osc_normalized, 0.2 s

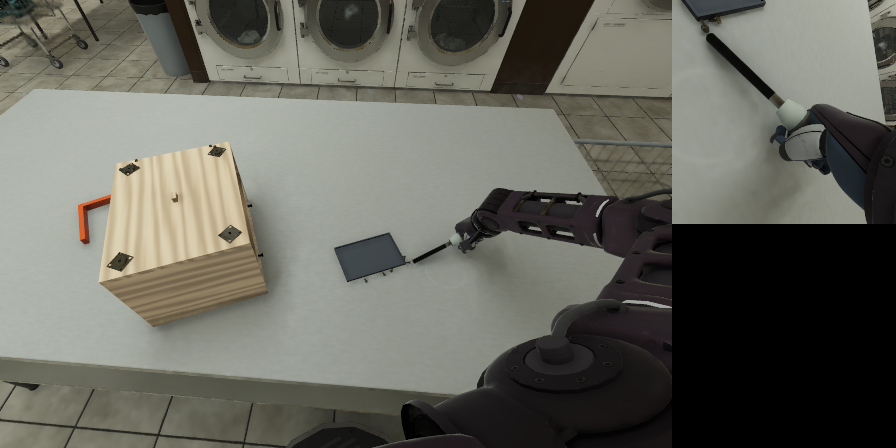R 360 -512 12, -36 -23 -90, 93 -11 -35, 0, tips 29 53 86, 16 30 59, 5 29 59, -7 25 55, -18 24 54. Base. Head -26 51. Camera 119 -37 648, 56 -27 -78, -44 -90 0

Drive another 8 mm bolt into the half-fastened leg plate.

[-0.025, 0.017, 0.004, 0.000, 0.000, 0.000, 1.00, 0.000, 0.000, 0.000, 0.000, 0.000, 0.000, 0.000, 0.000, 0.000, 0.000, 0.000, 0.000, 0.000, 0.000, 0.000, 0.000, 0.000, 0.000, 0.000, 0.000]
